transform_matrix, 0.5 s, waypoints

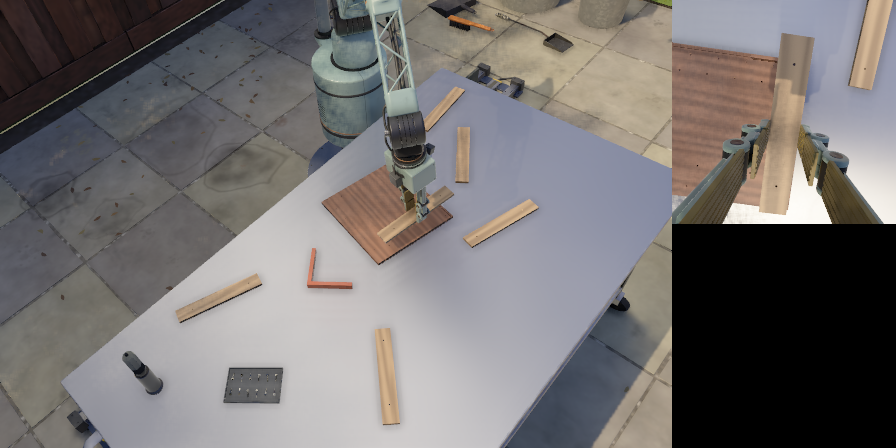R -104 -792 109, 10 4 -99, 23 -97 -2, 41. Base. Camera -580 -1758 1404, 15 61 -78, 93 -36 -10
matrix: 0.968 0.231 0.097 -0.104 0.228 -0.973 0.040 -0.792 0.104 -0.017 -0.994 0.109; gripper: 0.041
base: 0.000 0.000 0.000

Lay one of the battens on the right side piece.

matrix: 0.974 0.227 0.001 -0.125 0.227 -0.974 0.000 -0.799 0.001 0.000 -1.000 0.058; gripper: 0.025
